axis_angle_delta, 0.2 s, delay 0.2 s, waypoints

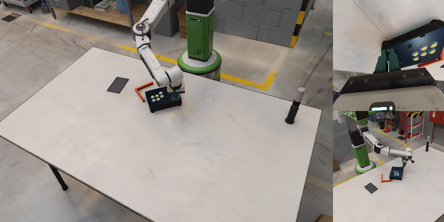R 791 238 852, -24 -14 -96, 49 -87 0, 10. Base. Camera 1733 795 1897, -57 -39 -73, -48 87 -9

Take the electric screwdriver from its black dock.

position: 0.0 0.0 0.0
base: 0.4 2.4 0.0
